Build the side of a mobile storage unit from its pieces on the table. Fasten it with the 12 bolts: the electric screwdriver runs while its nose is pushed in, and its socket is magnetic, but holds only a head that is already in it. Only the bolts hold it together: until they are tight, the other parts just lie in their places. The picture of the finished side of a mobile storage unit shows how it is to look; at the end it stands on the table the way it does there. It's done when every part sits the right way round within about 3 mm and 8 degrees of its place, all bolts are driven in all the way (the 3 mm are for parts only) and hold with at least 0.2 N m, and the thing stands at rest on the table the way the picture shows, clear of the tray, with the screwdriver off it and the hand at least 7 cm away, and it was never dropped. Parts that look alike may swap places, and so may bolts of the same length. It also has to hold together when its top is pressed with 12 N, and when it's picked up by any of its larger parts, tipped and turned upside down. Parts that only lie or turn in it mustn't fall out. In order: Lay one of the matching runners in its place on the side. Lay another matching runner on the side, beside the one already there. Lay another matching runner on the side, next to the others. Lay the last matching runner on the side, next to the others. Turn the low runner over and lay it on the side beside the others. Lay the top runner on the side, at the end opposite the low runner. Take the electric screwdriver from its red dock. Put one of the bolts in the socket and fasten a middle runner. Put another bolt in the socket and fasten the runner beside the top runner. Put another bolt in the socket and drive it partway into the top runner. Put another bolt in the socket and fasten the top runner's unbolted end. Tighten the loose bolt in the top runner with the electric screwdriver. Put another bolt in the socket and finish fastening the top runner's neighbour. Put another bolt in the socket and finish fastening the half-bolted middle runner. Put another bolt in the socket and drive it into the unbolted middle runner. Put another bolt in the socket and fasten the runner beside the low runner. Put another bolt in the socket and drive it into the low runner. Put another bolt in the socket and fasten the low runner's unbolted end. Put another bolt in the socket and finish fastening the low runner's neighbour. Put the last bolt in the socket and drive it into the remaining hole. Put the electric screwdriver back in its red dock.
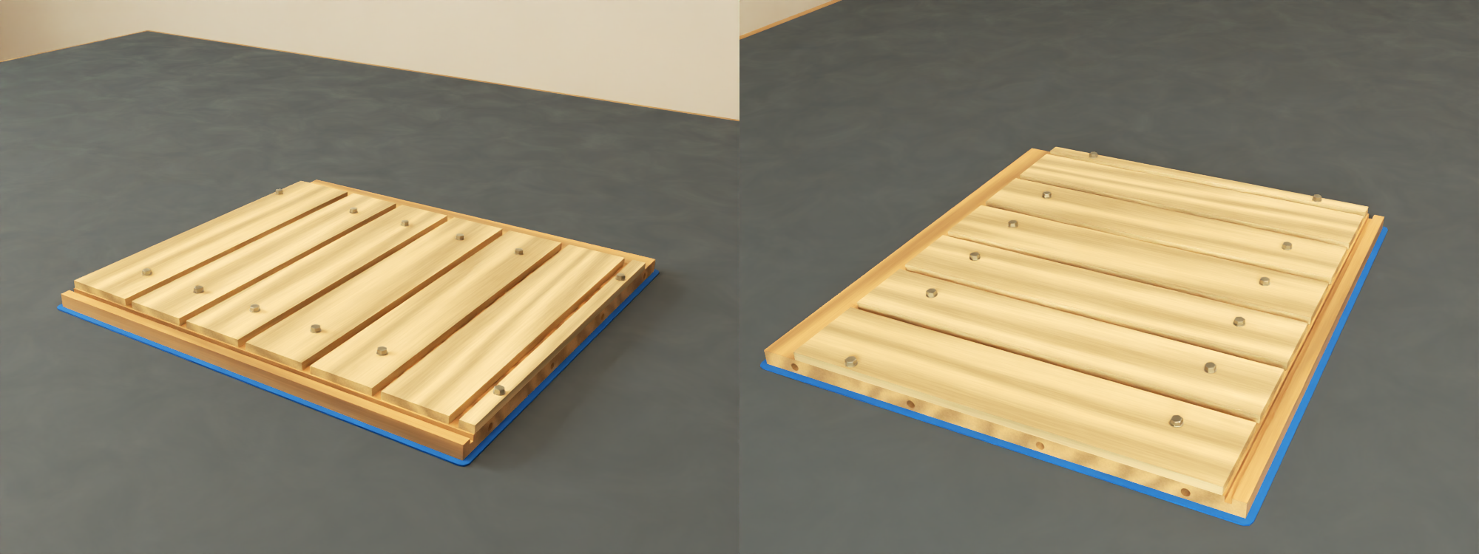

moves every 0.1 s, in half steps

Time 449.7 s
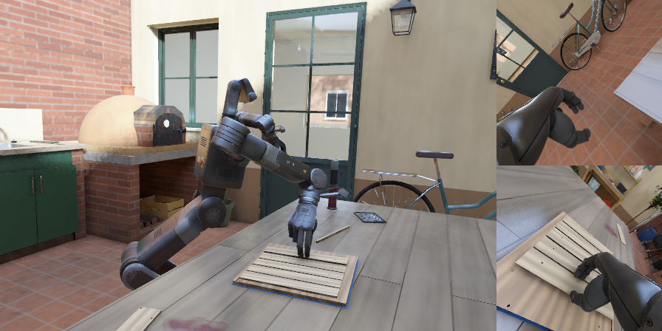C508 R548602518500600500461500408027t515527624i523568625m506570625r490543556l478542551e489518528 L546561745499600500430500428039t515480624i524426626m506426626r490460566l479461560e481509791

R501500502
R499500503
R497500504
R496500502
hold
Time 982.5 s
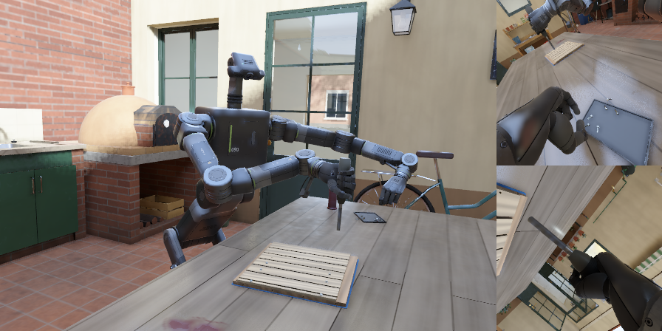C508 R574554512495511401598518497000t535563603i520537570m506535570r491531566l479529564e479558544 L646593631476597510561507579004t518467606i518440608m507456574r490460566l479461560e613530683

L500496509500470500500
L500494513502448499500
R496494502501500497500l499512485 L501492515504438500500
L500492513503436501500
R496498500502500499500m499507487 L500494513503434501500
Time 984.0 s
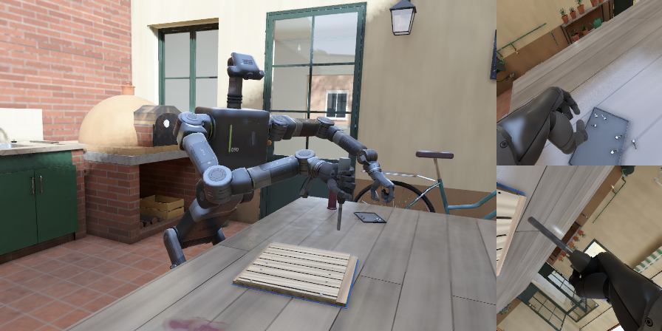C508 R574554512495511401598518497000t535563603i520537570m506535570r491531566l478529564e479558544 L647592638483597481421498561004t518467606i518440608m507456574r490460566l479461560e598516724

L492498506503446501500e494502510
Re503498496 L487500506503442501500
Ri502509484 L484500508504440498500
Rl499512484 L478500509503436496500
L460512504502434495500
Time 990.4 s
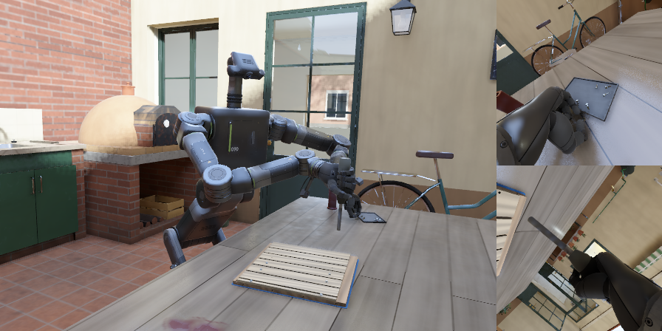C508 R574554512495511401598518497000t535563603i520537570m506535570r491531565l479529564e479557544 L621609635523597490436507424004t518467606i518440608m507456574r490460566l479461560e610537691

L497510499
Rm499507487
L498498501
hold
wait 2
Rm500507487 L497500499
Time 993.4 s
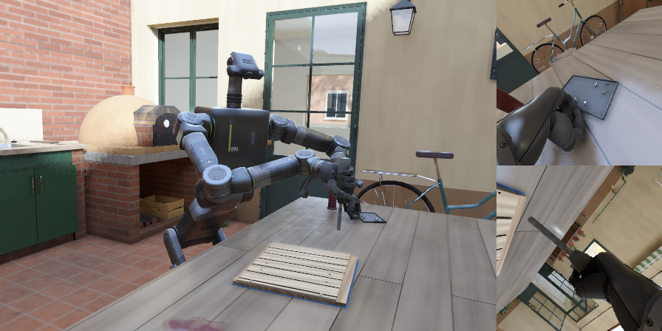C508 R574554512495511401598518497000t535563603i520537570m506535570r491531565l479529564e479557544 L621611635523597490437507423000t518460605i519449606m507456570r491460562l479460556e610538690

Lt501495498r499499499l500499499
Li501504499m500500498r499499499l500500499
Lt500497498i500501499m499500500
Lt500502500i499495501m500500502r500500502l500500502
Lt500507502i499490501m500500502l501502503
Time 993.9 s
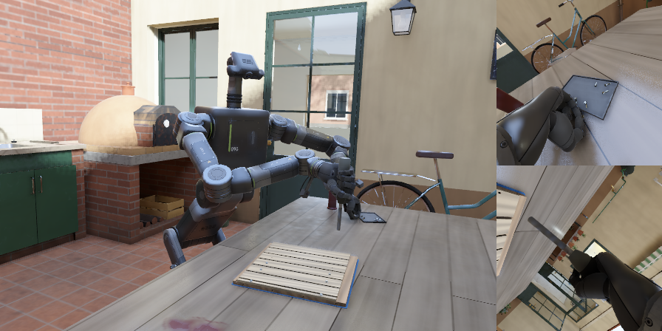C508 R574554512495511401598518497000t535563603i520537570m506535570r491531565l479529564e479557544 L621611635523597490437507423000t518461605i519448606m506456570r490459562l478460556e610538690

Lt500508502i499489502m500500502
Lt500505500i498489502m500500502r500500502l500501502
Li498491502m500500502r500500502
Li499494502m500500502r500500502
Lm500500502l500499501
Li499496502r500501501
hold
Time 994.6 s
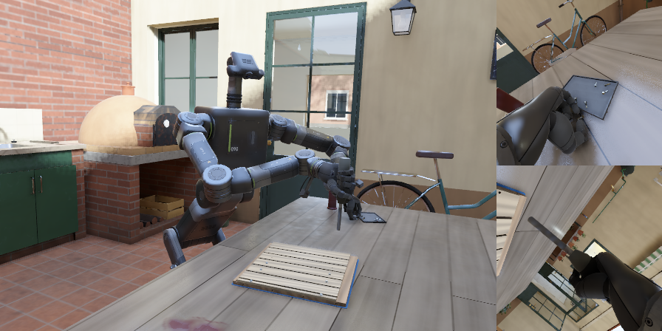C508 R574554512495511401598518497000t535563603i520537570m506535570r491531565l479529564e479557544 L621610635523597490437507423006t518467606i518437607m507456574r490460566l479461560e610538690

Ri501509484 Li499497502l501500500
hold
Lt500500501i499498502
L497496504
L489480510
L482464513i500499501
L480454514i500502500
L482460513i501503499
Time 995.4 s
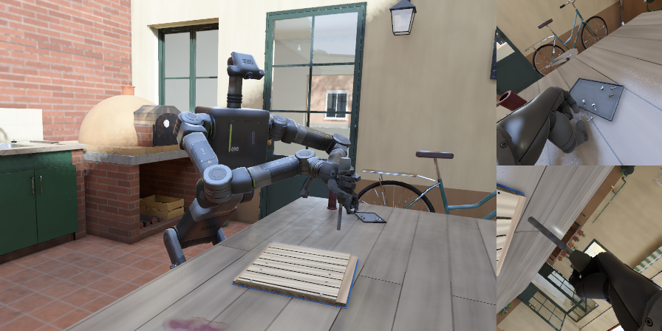C508 R574554512495511401598518497000t535563603i520537570m506535570r491531565l479529564e479557544 L618604638523597489437507423006t518467607i517436609m507456574r490460566l479461559e610536693

Rm499508487l499512485 L490476507
Rr499513488
hold
hold
Rm500507487
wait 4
Rm501507487r498512487
hold
hold
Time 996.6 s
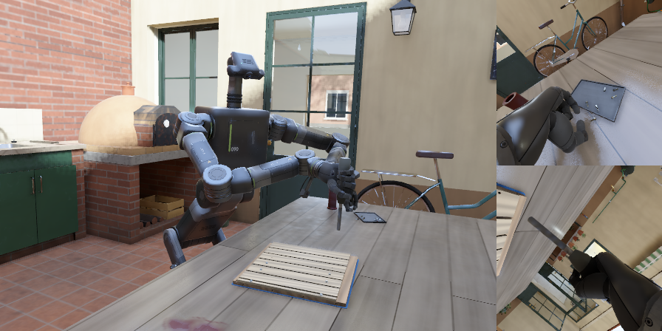C508 R574554512495511401598518497000t535563603i520537570m505535570r491531565l479529564e479557544 L618602638523597490437507423005t518467607i518438608m507456574r490460566l479461559e610535694

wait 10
Rm500507487
hold
Rr499512487
hold
Rl498511484
Ri502509485
hold
hold
hold
hold
Rl499512484
hold
hold
hold
hold
hold
hold
hold
L504494509500510500500
L521484530498532505500
Ri501509484 L539474548496552511500
L547470555494560512500
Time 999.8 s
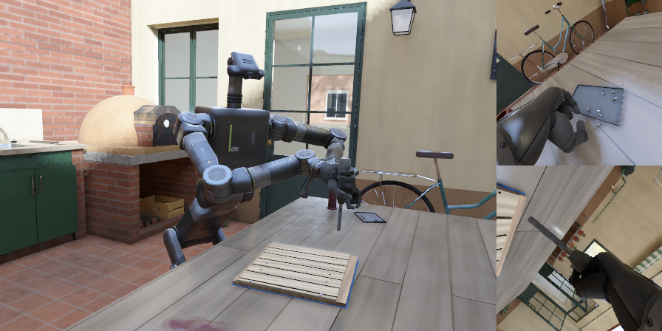C508 R574554512495511401598518497000t535563603i520537570m506535570r491531565l479529564e479557543 L622600643516598485422503437005t518467607i518438608m507456574r490460566l479461559e607528707

L548472552496562511500
L545476547496562511500
L545478543495562513500
L545478543495562513500
L543478537494562512500
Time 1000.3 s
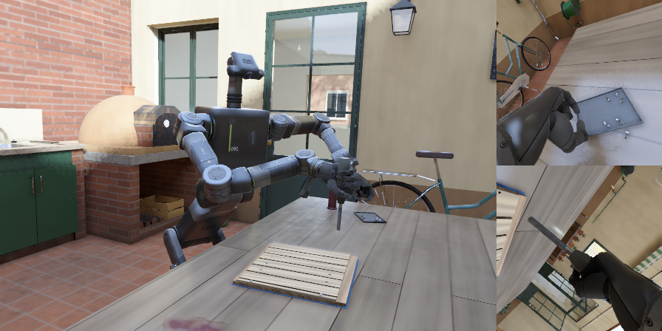C508 R574554512495511401598518497000t535563603i520537570m506535570r491531565l479529564e479557543 L634595655494598479401491488005t518467607i518438608m507456574r490460566l479461559e592510731

L538482524495560509500e469476528
L535488508494560505500
L526494494492560502500
L518500487492560497500
Rl499512485 L513504480493556495500
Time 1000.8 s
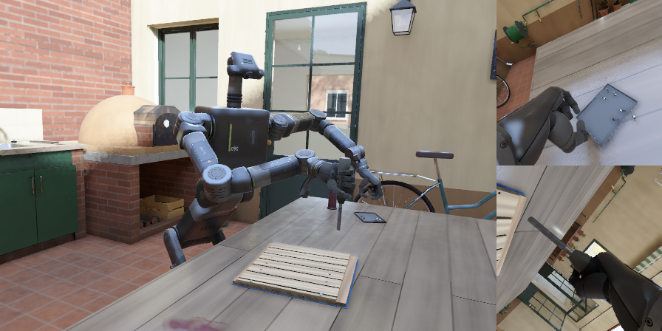C508 R574554512495511401598518497000t535563603i520537570m506535570r491531565l479529564e479557544 L641593657478596482410487541005t518467607i518438608m507456574r490460566l479461559e590507733

L512508479493554495500
L509508473493556495500
L508510467491558495500
L507510463491560495500
L508508461490562494500
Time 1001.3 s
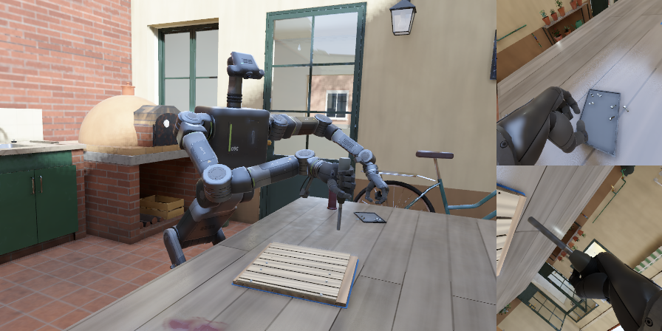C508 R574554512495511401598518497000t535563603i520537570m505535570r491531565l479529564e479557544 L644596650474596487441495581005t518467607i518438608m507456574r490460566l479461559e596514726

Rm499508487 L506508462490562494500
L506510462491562495500
L505514464493562495500
L504514462493562495500
L504516462491562495500
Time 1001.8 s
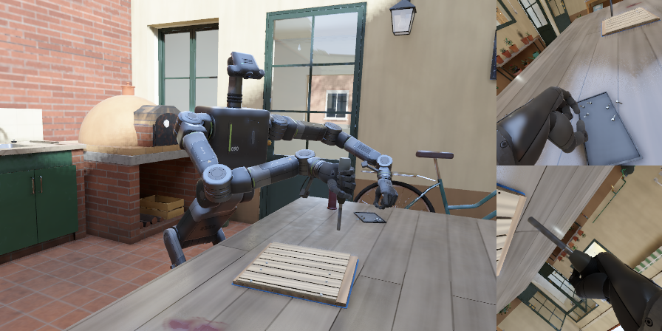C508 R574554512495511401598518497000t535563603i520537570m505535570r491531565l479529564e479557544 L647600640473596495493503600005t518467607i518438608m507456574r490460566l479461559e606524711

Rm500507487 L505516464491560495500
L501510475494542496500
Rr498513488 L499502489
L498496501
Rm501508487
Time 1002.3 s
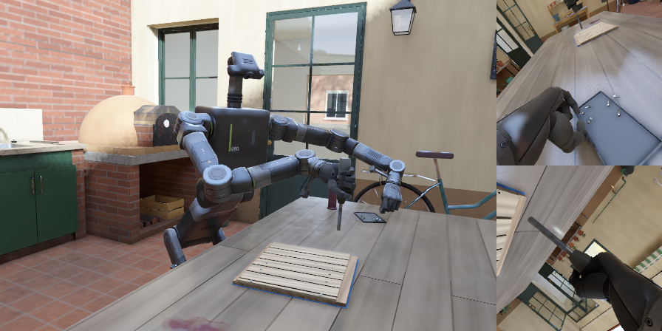C508 R574554512495511401598518497000t535563603i520537570m505535570r491531566l479529564e479557543 L648603635474597499523508597005t518467607i518438608m507456574r490460566l479461559e610530698

hold
hold
Ri502509485
Rl498511485
Rr499512487
hold
hold
hold
hold
Rl499512484
hold
hold
Rm500507487
Ri501509485
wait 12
Ri501509484m499507487
hold
hold
hold
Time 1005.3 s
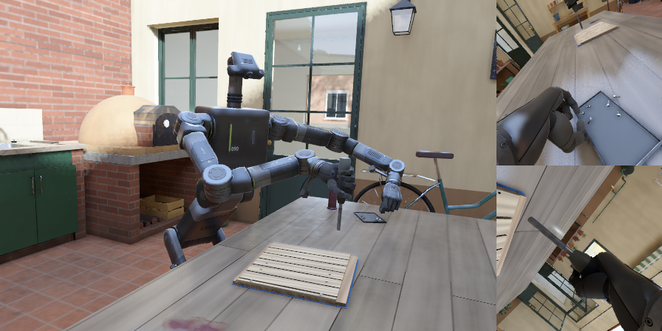C508 R574554512495511401598518497000t535563603i520537570m506535570r491531565l479529564e479557544 L648603635474597499523507597005t518467607i518438608m507456574r490460566l479461559e610530698

hold
Rm500507487
hold
hold
Rm501507487
hold
Ri502509484
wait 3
L488504503501512497500e506498488
L477516507501528497500
L476524505500526500500
L481528502500514500500
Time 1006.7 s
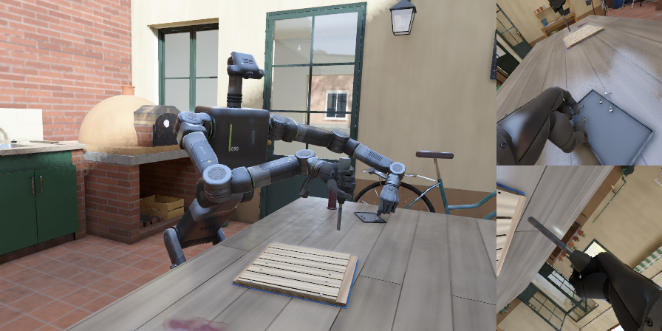C508 R574554512495511401598518497000t535563603i520537570m506535570r491531565l479529564e479557544 L644606636475597502536507593005t518467607i518438608m507456574r490460566l479461559e611531696

L492518502
hold
L496498502
hold
Rm500507487
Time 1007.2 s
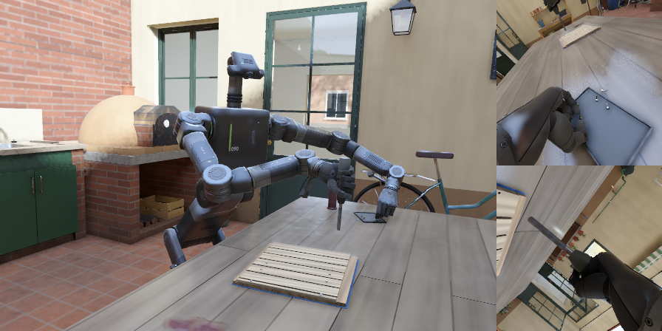C508 R574554512495511401598518497000t535563603i520537570m506535570r491531565l479529564e479557544 L644609636475597503537507593005t518467607i518438608m507456574r490460566l479461559e610532695

Rl499512485
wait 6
L497498499
L499500498
L499502498
Ri501509485 L500504500
L498506501
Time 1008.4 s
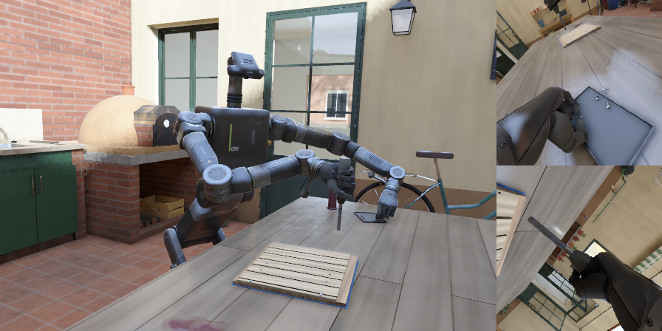C508 R574554512495511401598518497000t535563603i520537570m506535570r491531565l479529564e479557544 L644610636475597503537507593005t518467607i518438608m507456574r490460566l479461559e611533694

Rl498511485 L498496501
L496496502t499501500
hold
hold
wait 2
Rm499507487
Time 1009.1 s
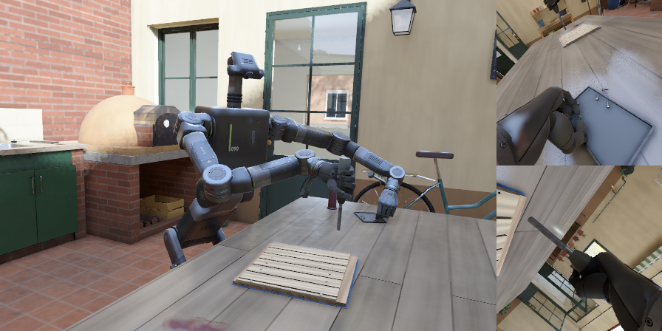C508 R574554512495511401598518497000t535563603i520537570m505535570r491531565l479529564e479557544 L644610636475597503537507593006t517468607i518438608m507456574r490460566l479461559e611533694

L498498501t500495500i500506500
Rl499512484 L498500501
L497500499i501506500
L496500497501502502500i501506500
Rm500507487 Li501505499
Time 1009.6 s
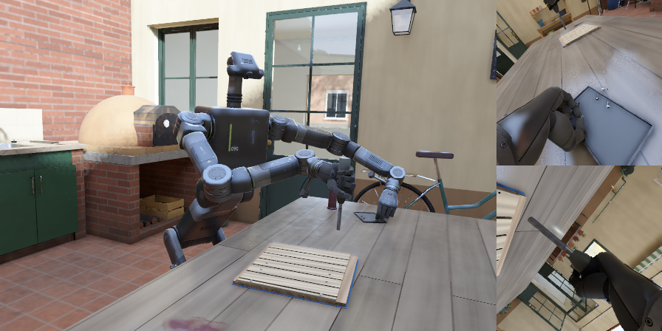C508 R574554512495511401598518497000t535563603i520537570m505535570r491531565l479529564e479557544 L644610636475597504538507592000t518463607i519446609m507456574r490460566l479461559e611533694

L497500499t499499500i500504499
Lt499497500
Lt499496500
Rm501507487 Lt499495500
Lt500498499i501502499
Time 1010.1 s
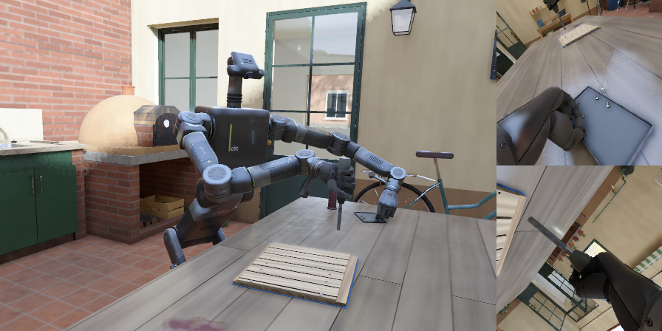C508 R574554512495511401598518497000t535563603i520537570m505535570r491531565l479529564e479557544 L644610636474597504538507592000t518460607i519448608m507456574r490460566l479461559e611533693

Lt501494496i502507496m500500498r500499498l500500498
Lt501490493i502512492m500500497r500500497
Ri502509484 Lt501489492i502513491m500500497r500500497l501500497
Lt501488493m500500497r500500497
Lm500500497r500500497l501499497
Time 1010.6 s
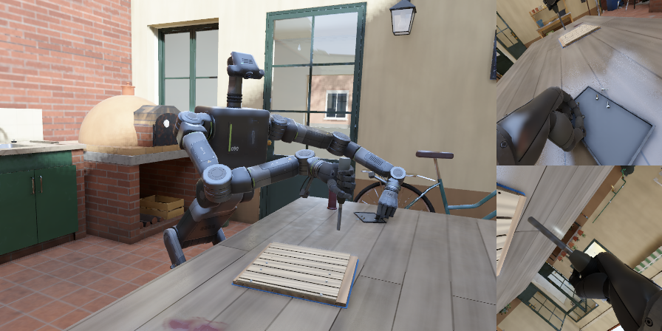C508 R574554512495511401598518497000t535563603i520537570m506535570r491531565l479529564e479557544 L644610636474597504538507592000t518461606i519448608m507456570r490460562l479461556e611533693

Lm500500497r500500497
Lm500500497r500500497l500500498
Lm500500497r500499497l500500498
Lm500500497l500500498
Lm500500497r500499498l500499498
R500494504506500499500 L497490499m500499498
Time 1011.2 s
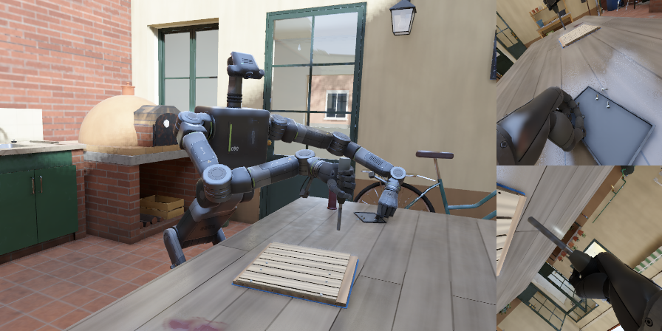C508 R574554512495511401598518497000t535563603i520537570m506535570r491531565l479529564e479557544 L644610636474597504538507592000t518461606i519448608m507456564r490459558l479460552e611533693

R506492508518498496500 L496476500m500499498r499499499l500499499
R512498516531496490500m500508487 L489464492502494504500r499499499l500499499
R519514522545494487500i501509484 L480460477507484510500
R523530524557492484500 L465464455513474518500r500499499
R523536524560492482500 L448470434520464528500
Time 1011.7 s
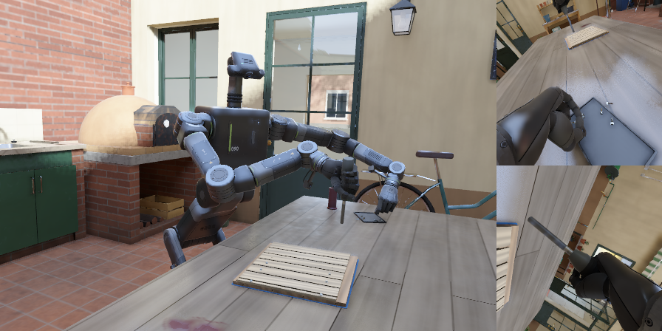C508 R579558516501540408600509505000t535563603i520537570m506535570r491531565l479529564e481558546 L640603631467594505528504596000t518461606i519449608m507455563r490458556l478458551e611530696

R524538526560492482500 L437478421525458532500r500499499
R521540525561492484500 L435482421526454534500e506492481
R521540525561492484500 L436484422526454534500
R523538524560492482500 L436482422525454532500
R521528521548494485500 L435482421526454532500
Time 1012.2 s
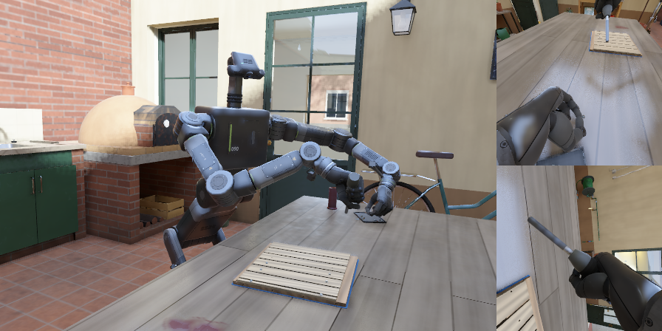C508 R585570523514578438599491511000t535563603i520537570m506535570r491531565l479529564e483563550 L625598613441580507493486599000t518461606i519449608m507455563r490457556l478458551e612529691

R510510511525498492500l499512485 L436482422526454534500
L436482424526454534500
R496496502502500499500 L436482429525454532500e507488468
L436482429525454532500
L438482428526452534500
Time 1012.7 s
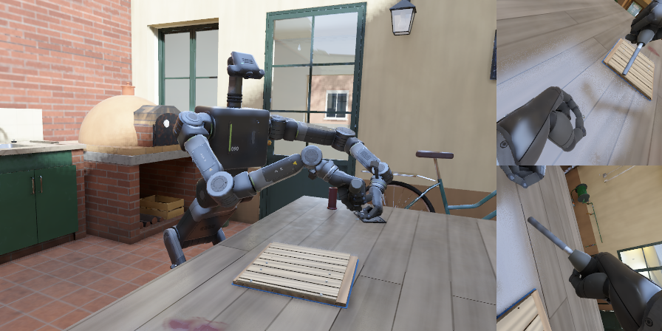C508 R588574526519586452598484510000t535563603i520537570m506535570r491531565l479529564e483563551 L606593590418556492462455581000t518461606i519449608m507455563r490457556l478458551e614527683

L438484428527454533500
L438480428527454533500
R499500507 L447482441522462527500e504482458
R502510519504498498500 L469490468511478514500
R507520532505498497500m499507487
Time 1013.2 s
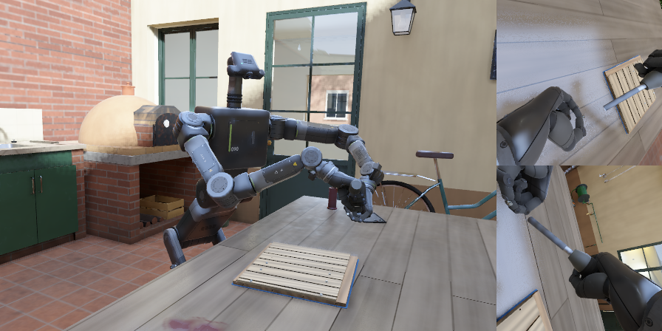C508 R588575527519586453598484511000t535563603i520537570m506535570r491531565l479529564e483564552 L593589574412538472453431554000t518461606i519449608m507455563r490457556l478458551e615524673

R509522538
R507518532 Li503513490
R502506517
hold
Rm500507487
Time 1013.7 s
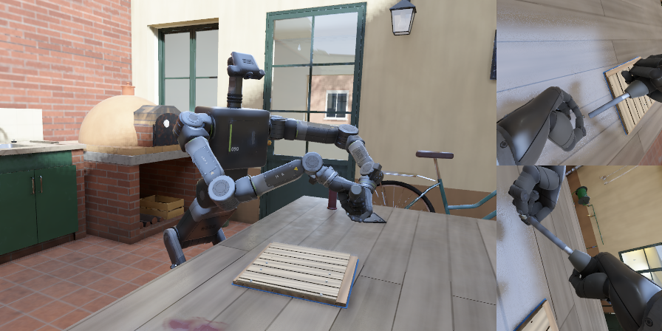C508 R590579533520587454598483511000t535563603i520537570m505535570r491531565l479529564e484567555 L593589574412538472453431554000t518461606i519449608m507455563r490457556l478458551e615524674

hold
Rr498513488
R498496501m501507487
hold
hold
R496496502
hold
Lt502489494
hold
hold
hold
hold
hold
Ri502509485
hold
Rr499512488
Rl498511485
hold
hold
Rm500507487
Rl499512485
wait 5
Rr499512487
R499498503
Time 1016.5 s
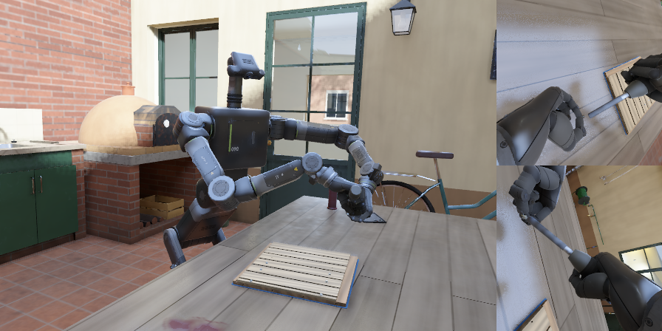C508 R590580533520587454598483511000t535563603i520537570m506535570r491531565l479529564e484567555 L593589574412538472453431554000t518461606i519449608m507455563r490457556l478458551e615524674

R499506507
R500510509
hold
L498494501
Ri501509484
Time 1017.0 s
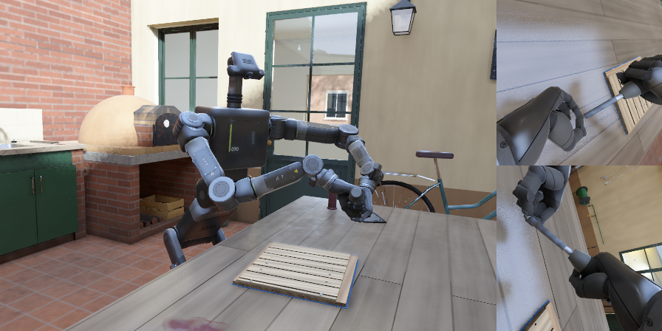C508 R591582534520587454598483511000t535563603i520537570m506535570r491531565l479529564e484568556 L593589574412538472453431554000t518461606i519449608m507455563r490457556l478458551e615524674

hold
L496498502
Li503513489
R498490501
R500490500
hold
R496496502501500502500
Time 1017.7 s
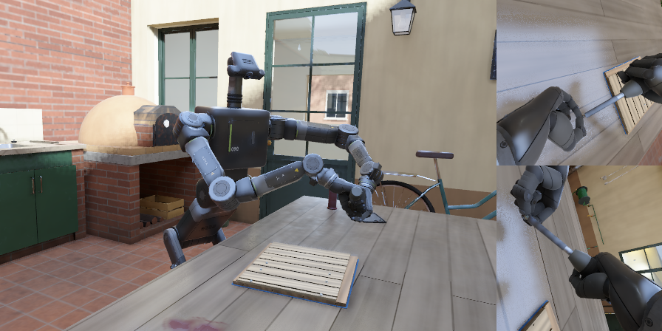C508 R591581534520587454598483511000t535563603i520537570m506535570r491531565l479529564e484568556 L593589574412538472453431554000t518461606i519449608m507455563r490457556l478458551e615523674

hold
hold
hold
R499498503
R499502507m499507487r498513488 Lt502489495
R498504510
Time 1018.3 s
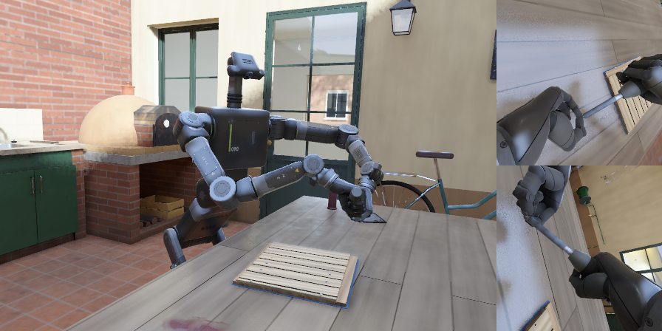C508 R591581535519587454598484511000t535563603i520537570m505535570r491531565l479529564e484568556 L593589574412538472453431554000t518461606i519449608m507455563r490457556l478458551e615523674

R498504510
R499504512
hold
R498502510m500507487 Li503514489
hold
